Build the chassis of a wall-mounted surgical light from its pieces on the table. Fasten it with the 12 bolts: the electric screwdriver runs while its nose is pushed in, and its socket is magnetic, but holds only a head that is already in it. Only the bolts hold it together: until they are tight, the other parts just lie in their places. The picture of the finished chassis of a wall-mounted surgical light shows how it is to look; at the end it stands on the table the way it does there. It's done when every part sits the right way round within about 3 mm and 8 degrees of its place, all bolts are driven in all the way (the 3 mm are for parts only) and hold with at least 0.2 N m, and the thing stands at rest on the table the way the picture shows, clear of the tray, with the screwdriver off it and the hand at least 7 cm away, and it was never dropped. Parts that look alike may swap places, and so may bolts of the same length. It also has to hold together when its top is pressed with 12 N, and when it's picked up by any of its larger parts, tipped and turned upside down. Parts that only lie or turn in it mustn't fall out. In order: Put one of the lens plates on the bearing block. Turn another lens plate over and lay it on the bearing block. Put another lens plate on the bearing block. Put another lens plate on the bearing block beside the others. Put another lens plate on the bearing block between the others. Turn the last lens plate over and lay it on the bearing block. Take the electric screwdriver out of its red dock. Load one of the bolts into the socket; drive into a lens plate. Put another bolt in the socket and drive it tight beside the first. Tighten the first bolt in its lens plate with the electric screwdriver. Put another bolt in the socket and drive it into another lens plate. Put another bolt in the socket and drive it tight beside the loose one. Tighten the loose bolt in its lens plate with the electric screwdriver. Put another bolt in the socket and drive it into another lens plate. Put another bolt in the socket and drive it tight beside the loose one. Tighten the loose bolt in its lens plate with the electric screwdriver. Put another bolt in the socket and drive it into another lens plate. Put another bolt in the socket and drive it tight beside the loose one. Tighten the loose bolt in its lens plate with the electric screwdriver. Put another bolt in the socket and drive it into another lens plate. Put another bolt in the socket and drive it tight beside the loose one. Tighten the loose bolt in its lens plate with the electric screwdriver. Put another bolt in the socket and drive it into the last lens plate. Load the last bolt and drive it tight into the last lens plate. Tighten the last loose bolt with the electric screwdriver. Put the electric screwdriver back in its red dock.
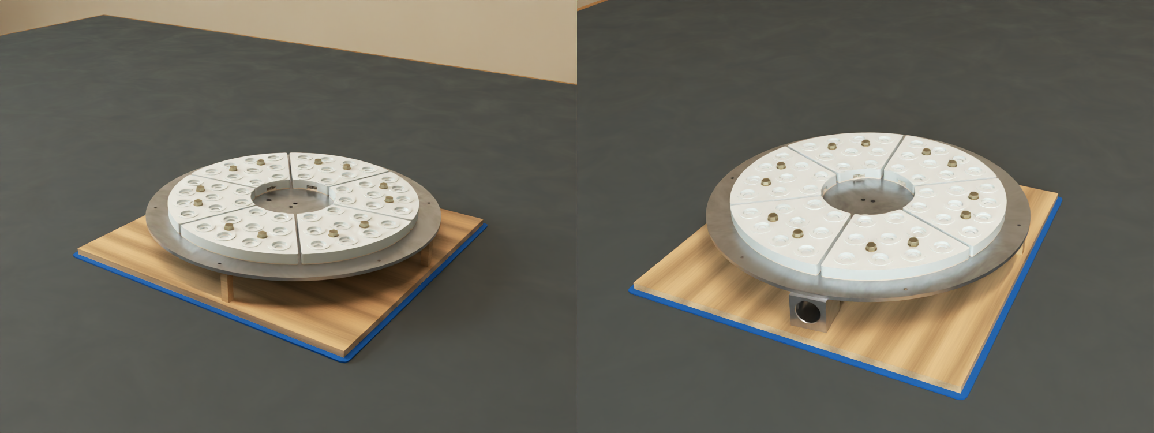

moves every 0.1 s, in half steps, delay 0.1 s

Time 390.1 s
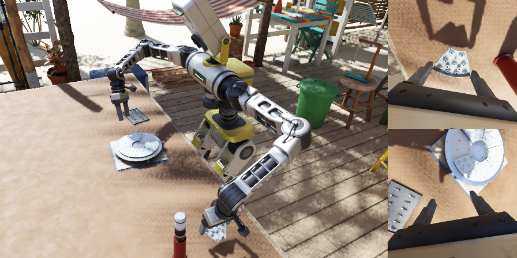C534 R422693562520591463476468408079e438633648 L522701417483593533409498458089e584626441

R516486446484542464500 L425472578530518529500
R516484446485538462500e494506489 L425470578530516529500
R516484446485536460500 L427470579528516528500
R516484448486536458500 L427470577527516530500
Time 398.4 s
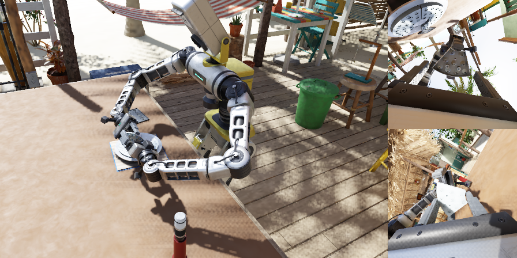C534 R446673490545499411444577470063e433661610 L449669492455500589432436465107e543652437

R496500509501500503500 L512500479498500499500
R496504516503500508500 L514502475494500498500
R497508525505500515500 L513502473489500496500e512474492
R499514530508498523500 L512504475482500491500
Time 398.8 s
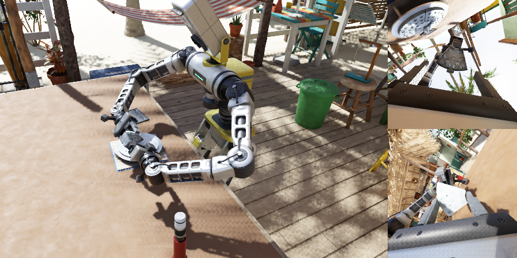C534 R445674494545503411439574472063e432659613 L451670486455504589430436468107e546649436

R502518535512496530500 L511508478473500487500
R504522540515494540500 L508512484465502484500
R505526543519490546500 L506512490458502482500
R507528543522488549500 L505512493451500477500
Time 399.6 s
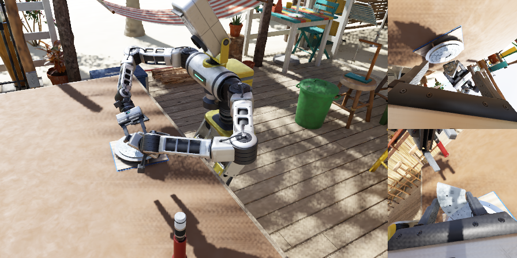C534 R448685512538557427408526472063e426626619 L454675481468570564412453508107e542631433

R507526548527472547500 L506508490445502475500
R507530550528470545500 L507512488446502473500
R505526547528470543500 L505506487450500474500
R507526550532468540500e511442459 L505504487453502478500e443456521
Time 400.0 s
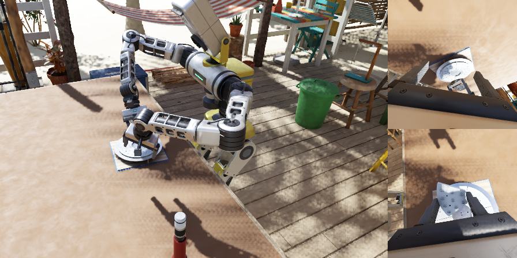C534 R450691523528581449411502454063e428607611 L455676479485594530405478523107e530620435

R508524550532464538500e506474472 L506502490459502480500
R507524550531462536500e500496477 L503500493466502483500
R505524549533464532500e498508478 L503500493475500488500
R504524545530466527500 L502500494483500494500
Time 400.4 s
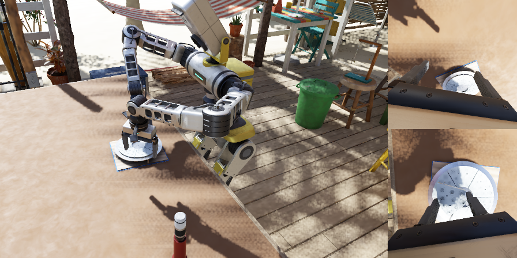C534 R451696534513596477428493431063e429604606 L456677477498600504404497528107e520614440

R505524538528468522500e502498462 L503502499491500495500
R503520531525474518500e498508467
R503520525518480514500 L500500500498500499500
R502518518512486509500e499510480 L500500500
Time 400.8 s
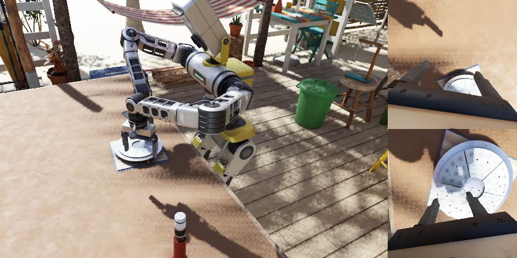C534 R452701541502600496445498417063e429605599 L456677476500600500404500528107e519613441

R502514511509492505500
R502512505
R502508501
hold
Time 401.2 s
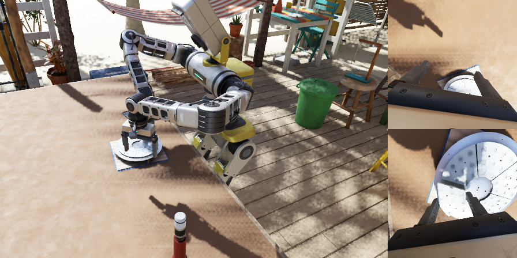C534 R452704543500600500448500415063e428606597 L456677476500600500404500528107e519613441

hold
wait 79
R500502500
R500504500
R501506498
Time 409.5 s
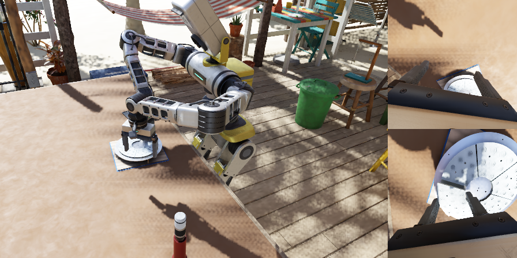C534 R452704543500600500448500415063e428607596 L456677476500600500404500528107e519613441

R499508497
R499510497
R499512497
R499510497
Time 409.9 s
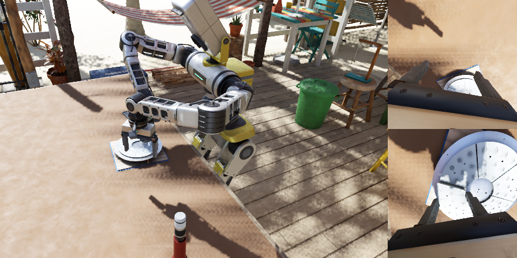C534 R452706542500600500448500415063e428608595 L456677476500600500404500528107e519613441

R499506497
R499504497
R499504497
R500504500
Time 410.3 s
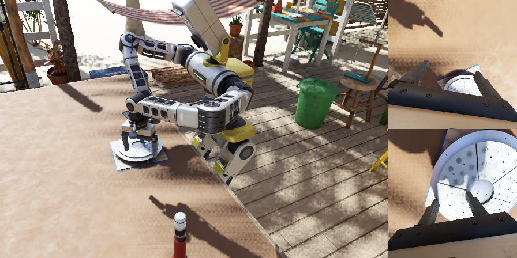C534 R452707542500600500448500415063e428609595 L456677476500600500404500528107e519613441

R500504500e496512505
R500504500
Re496516509
hold
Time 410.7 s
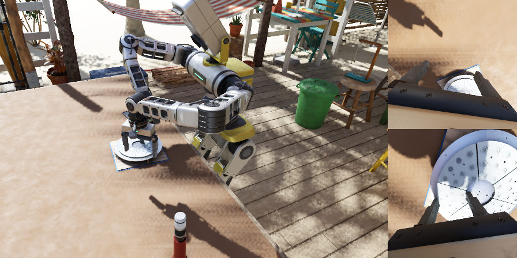C534 R452708542500600500448500415063e427612596 L456677476500600500404500528107e519613441

R500502500
hold
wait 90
R500502500500500500514 L501500498
L504498491
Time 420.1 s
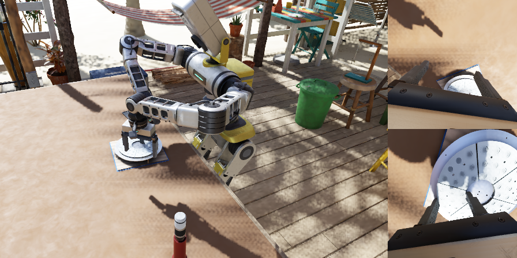C534 R452708542500600500448500415063e427612596 L456677476500600500404500528107e519613441

L509496482
R500496500 L516492470
R499490502 L523488457500502500492
R497486507 L529484442
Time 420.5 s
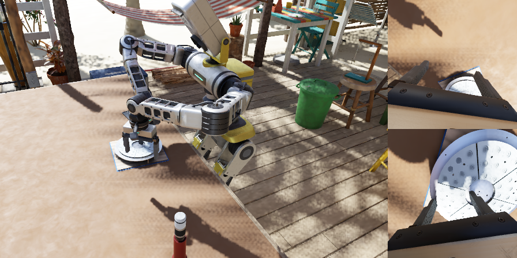C534 R452708542500600500448500415077e427612597 L459675471500600500404500528107e525613438

R494484515 L534482429500500500495
R488482525 L538482418e562498483
R482482536 L541480411500500500494
R477482549e499498568 L543478410
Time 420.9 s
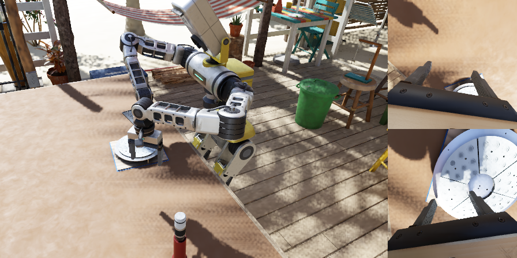C534 R450704546500600500448500415077e427609604 L467671455500600500404500528088e538614435

R472484562e501514591 L545478410501500498495
R467486573e508526608 L545478410
R465490579e517530612 L545478410498500499494
R467492575e526532604 L545478410
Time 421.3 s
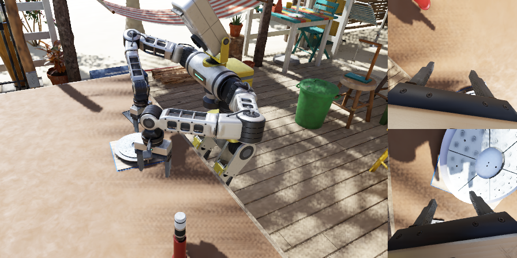C534 R443700560500600500448500415077e429613627 L477667435500600501404500528077e550615433

R470494568 L544478408498498499495
R474494556 L544478408e525500501
R481494544 L543476410500500500494
R486496531e517512534 L542480413
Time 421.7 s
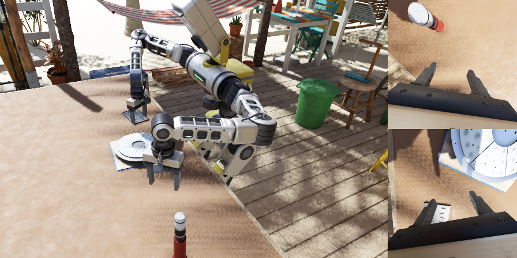C534 R437699574500600500448500415077e435617643 L487661415500600500404500528066e556616434

R490498520 L540484419498500499495
R496500509 L533490431
L529496442
L521498457
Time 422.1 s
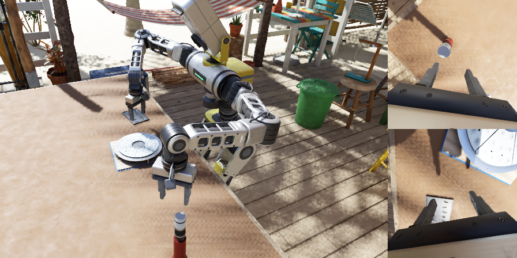C534 R435698578500600500448500415077e437618646 L495658398500600500404500528061e557616434

L514502469
L507504481
L503506493
L501504498
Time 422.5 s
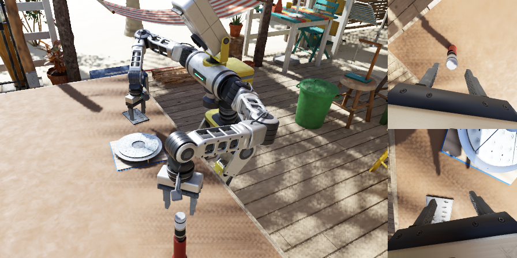C534 R435698578500600500448500415077e437618646 L498659392500600500404500528061e556616434

hold
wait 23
L500502500
L502504501
L502510501
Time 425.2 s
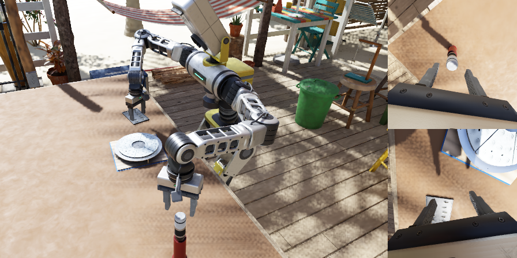C534 R435698578500600500448500415077e437618646 L498659392500600500404500528061e556616433

L500520500
L500530500
L500540500
L500548500
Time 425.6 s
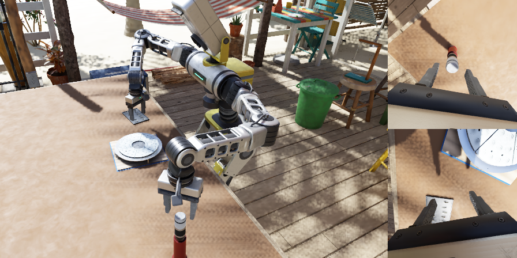C534 R435698578500600500448500415077e437618646 L498665392500600500404500528061e557618433

L502554501
L502554501
L500550500
L498544499
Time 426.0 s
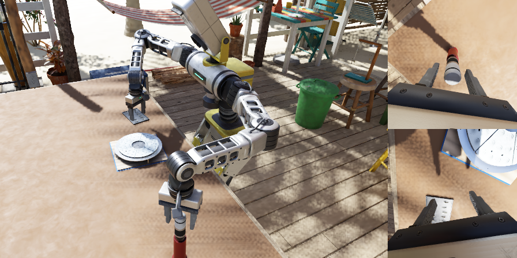C534 R435698578500600500448500415077e437618646 L499676392501600500404501528061e558621433

L500536500
L500524500
L500512500
L498506499
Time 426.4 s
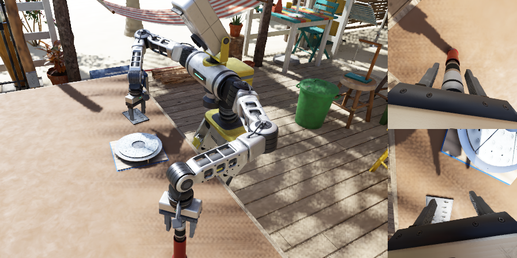C534 R435698578500600500448500415077e437618646 L498683392500600500404500528061e557623433

hold
hold
L500498500500500500460
L500498500500500500460
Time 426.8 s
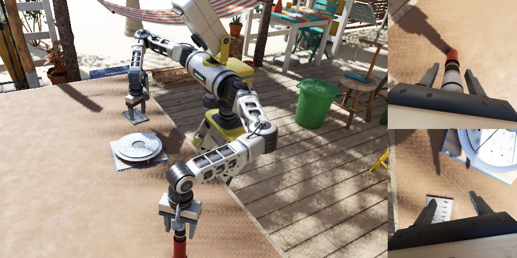C534 R435698578500600500448500415077e437618646 L498684392500600500404500528060e557623433

L500500500500500500460
L500500500500500500490
L500500500500500500490
L500500500500500500490
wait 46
R500498500 L500498500
R499492502 L500492500
R499482502 L500482500
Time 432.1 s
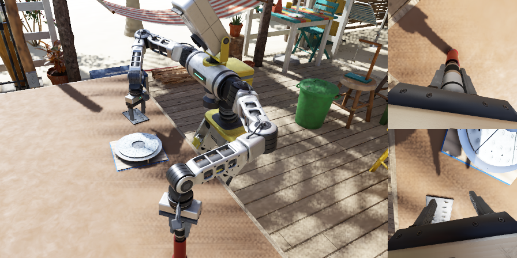C534 R435698578500600500448500415077e437618646 L498683392501600500404501528033e557623433

R500470500 L499466502
R501460498 L499452502
R501454498 L498442499
R500452500 L499432497
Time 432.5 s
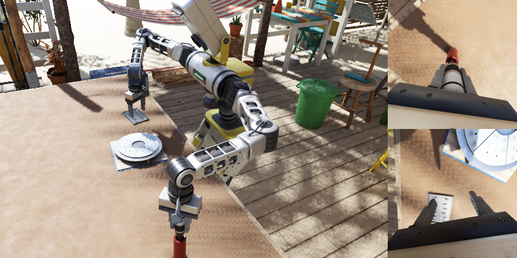C534 R435691578500600500448500415077e439616648 L498675392500600500404500528033e558621433

R499454502 L498422499
R499460502 L499418502e490470503
R500470500 L500422500
R500482500 L500430500
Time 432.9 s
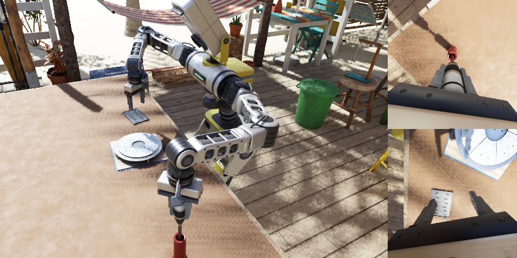C534 R435681578500600500448500415077e440613649 L498659392500600500404500528033e555615434

R500492500 L502446501
L499456502
L500468500
L500480500
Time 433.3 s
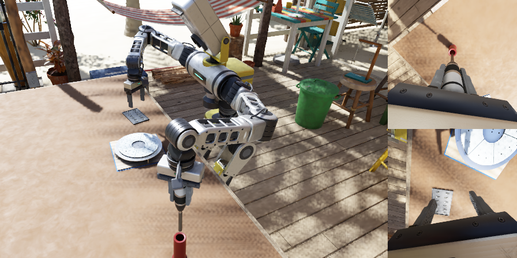C534 R435679578500600500448500415077e440613649 L498647392500600500404500528033e553612434

L500490500
hold
hold
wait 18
B498500499
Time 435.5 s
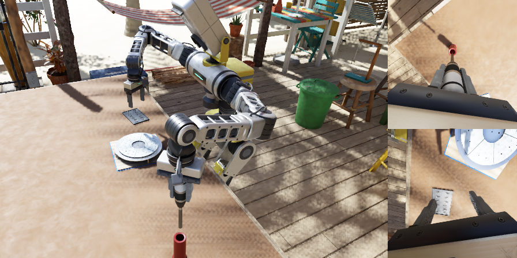C534 R435680578500600500448500415077e440613649 L498646392500600500404500528033e553611434

R499500502 L497498501 B492500497
R502500505 L492498503500502500500 B481500494
R503500510500502500500 L489496506 B469500490
R504498512500504500500 L489494506499502502500 B459500487
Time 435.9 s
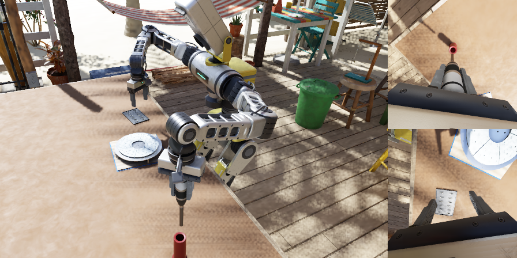C534 R442680584500600501446501416077e449614655 L500646397501600500405501531033e556611437

R504498512 L484496507499502502500 B451501484
R503500510500502500500 L484498507500504500500 B445501482
R503500510500502500500 L487498506 B439501480
R503500510 L490498505500502500500 B436501479
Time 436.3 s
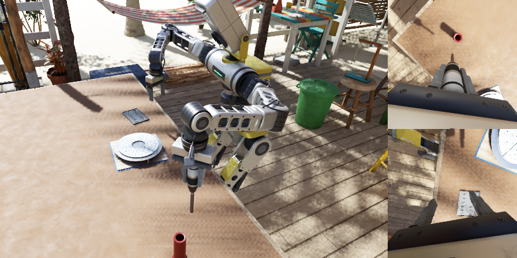C534 R466680602501600501439501420077e478614672 L509646411501600500407500538033e568611447

R504498506499502502500 L494496504 B435502479
L496498500 B436502479
B439501480
R498500499 L502498501 B444501481
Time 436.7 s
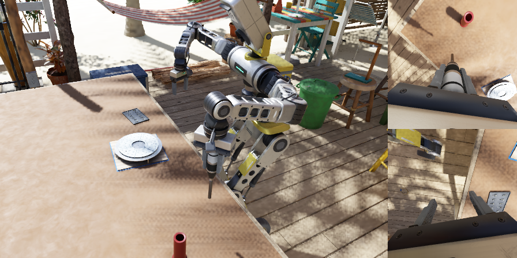C534 R495679619500600500434500425077e511615689 L525646425500600500410500544033e586610457

R496502499 L505498498 B451501484
R498500495501498498500 L508498495500498500500 B459500486
R497500490 L511500494 B469500490
R495502490500498500500 L511498494500498500500 B479500493
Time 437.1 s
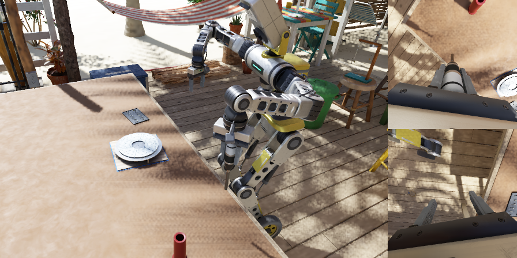C534 R514679628500600500431500427077e533614697 L538645433500600500412500547033e600611463

R494502489500496500500 L514500491 B490500496
R495500492 L511500494501498498500 B502500493
R499500502500500500500 L493500502501500498500 B515500481
R505502519500506500500 L465500514501504498500 B527499465
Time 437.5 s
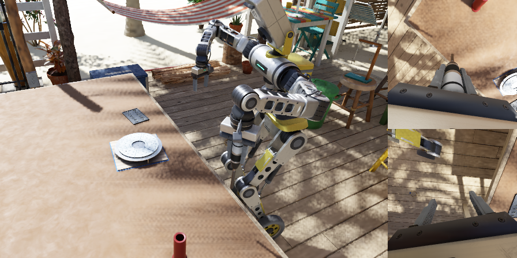C534 R515679630500600500430500429077e535614698 L535646434500600500413500549033e597611463

R513502533500510500500 L439500530500510500500 B537498450
R518502537498512499500 L434498537498512499500 B543498440
R518502531499512497500 L444498534498510499500 B546498435
R514500520501508498500 L465498525500508500500 B546497435
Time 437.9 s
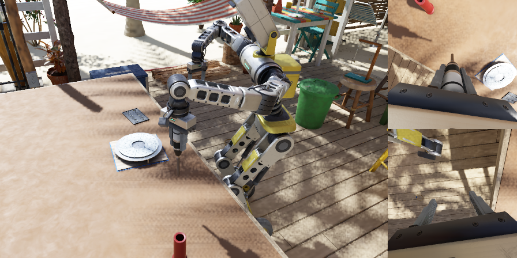C534 R509680648500600500414500449077e545618711 L479646455501600500428501569033e546609469

R507500509 L487498512 B543497440
R498500499500498500500 L508496497499498502500 B535498450
R490500487500494500500 L526496476499494502500 B525499464
R481498478502490501500 L544496457502490501500 B513500481
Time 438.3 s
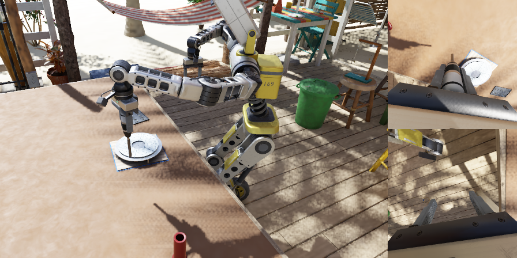C534 R503680660501600500407501462077e548618716 L443646473501600499439501579033e513609477

R471498470502488501500 L556498444502488501500 B507500499
R466498461499486502500 L566498435501486503500 B511500517
R465500458500484500500e442474471 L568498434500484500500 B524500534
R465502458500484500500 L566500440501484498500e559512469 B537501548
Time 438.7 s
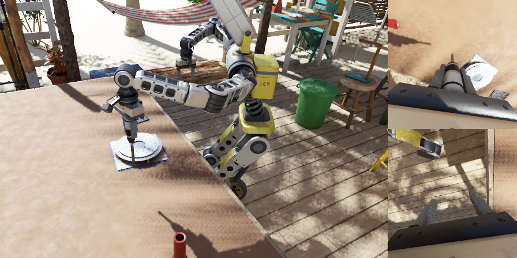C534 R488680650500600500414500449077e525613710 L457645456500600500428500569033e524613467

R468500462500486500500 L560502450501486498500 B546503558
R478500468500490500500 L555498463500490500500 B551503564
R487500478500492500500 L542500475500492500500 B551503566
R494500489 L521498491 B547503562
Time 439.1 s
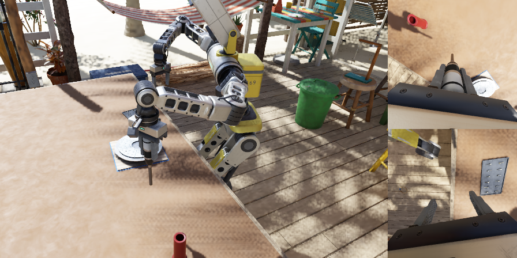C534 R452680624501600501431501427077e474610691 L476646429500600500412500547033e538616457

R502500501 L499496502 B540502552
R508498514499506502500 L475498510500504500500 B530501539
R510498530500510500500 L452496520498510499500 B517501523
R515500540500512500500 L437496525498512499500
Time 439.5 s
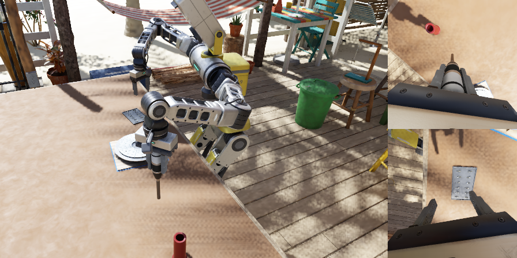C534 R435680611501600501438501421077e450611680 L477646419500600500408500538033e537614454

R516500543499512502500 L434496526500512500500
R512500535499510502500 L446496522500510500500
R505500519 L470498512
L490500505
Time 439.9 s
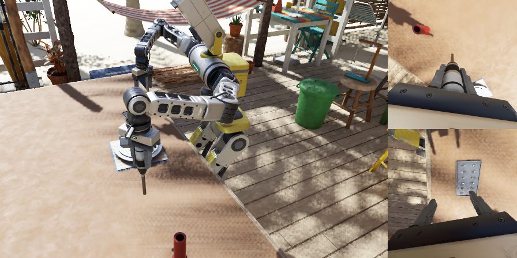C534 R438680618500600500433500426077e456613687 L467646424501600500411501545033e528612455

L497498501
hold
L500496500500502500500
L500498500
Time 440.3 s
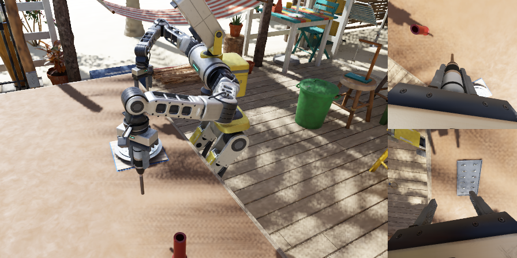C534 R438680618500600500433500426077e456613687 L466646424501600500411501545033e527612455

L500498500
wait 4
R500506500 L502504501
R500522500e500522500 L502520501e500522500
R500538500e502540501 L500534500e497540501
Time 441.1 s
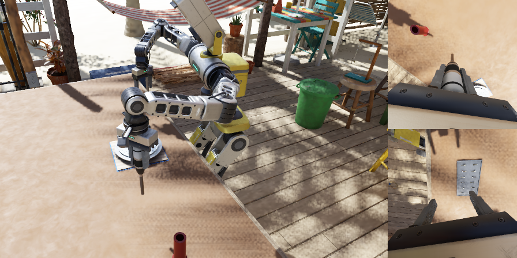C534 R438681618500600500433500426077e456615687 L466647424501600500411500545033e528614455

R500542500e502546501 L500540500e497544501
R500534500e502538501 L499534502e499536502
R500522500 L500520500
hold
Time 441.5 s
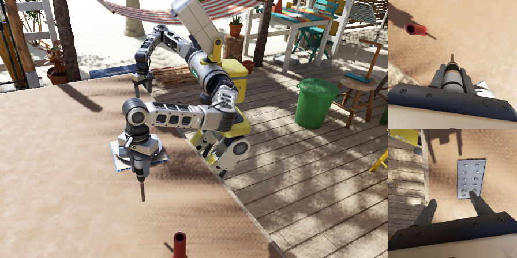C534 R438689618500600500433500426077e456623687 L466655424501600500411501545033e527621455

hold
hold
hold
hold
hold
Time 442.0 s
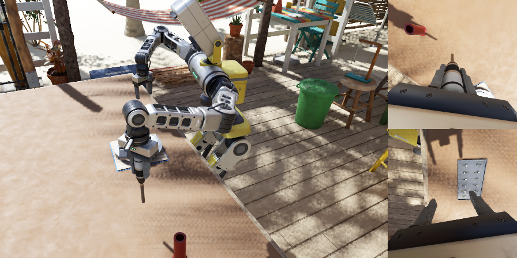C534 R438690618500600501433500426077e456623687 L466656424501600500411501545033e527621455

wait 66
R500502500500498500500 L500498506
R495504496500492500500 L497498514
R491508490500482500489 L495498524
R485514483500472500500 L494498538500502500500
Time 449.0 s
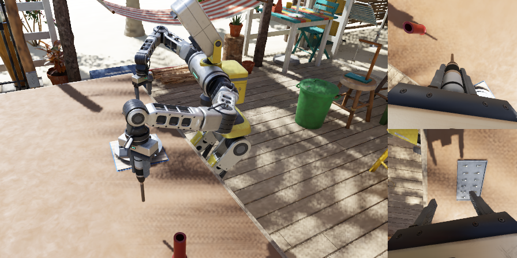C534 R437690617500600501439500421066e455623686 L466656427501600500411501545033e528621455

R481520478500462500486 L492496553
R474524473500450500500 L489494567
R468528466498440499483 L487496579502502501500
R462532460498434499500 L484496590502504501500
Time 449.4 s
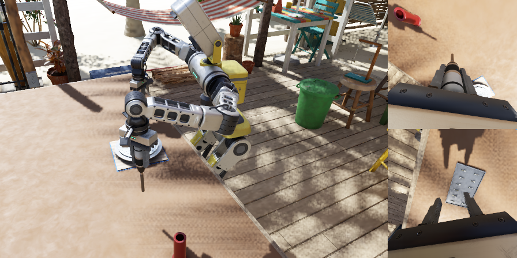C534 R431696611500600500471500404035e448624679 L463655441500600500412500547033e530622455

R460534459500432500483 L484496597
R464536460500434500500e469506452 L483494599501504498500
R468534466499440502491 L483494599e481488505
R472530472499450502500 L483494599502502501500
